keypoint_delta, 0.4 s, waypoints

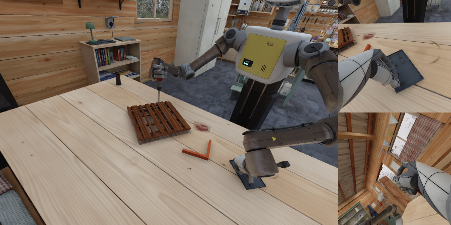R 35 264 734, 78 -24 -58, -63 -36 -69, 0, tips 25 81 121, 25 86 103, 6 46 78, -12 38 72. L 393 580 386, 34 94 -11, 12 -16 -98, 0, tips 19 -44 122, 20 -56 123, 7 -48 69, -11 -46 61. Base. Camera 605, 5 57 82, 100 -9 0

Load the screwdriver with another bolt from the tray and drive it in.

R500499500503503503497500497t503515488i500494499m500501497r499502496 L500517500501500496500501505t500496498i501503498m500500500r500500500 B500500500
